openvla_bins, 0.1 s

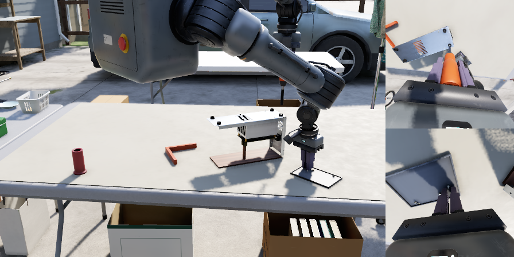R 417 131 1382, 11 90 42, -60 -27 75, 10. L 329 -220 1372, 2 93 36, 98 5 -19, 35. Base. Camera 642, -2 -93 -36

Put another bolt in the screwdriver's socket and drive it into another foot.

128 129 129 128 128 128 27 128 128 128 128 128 128 67 128 128 128
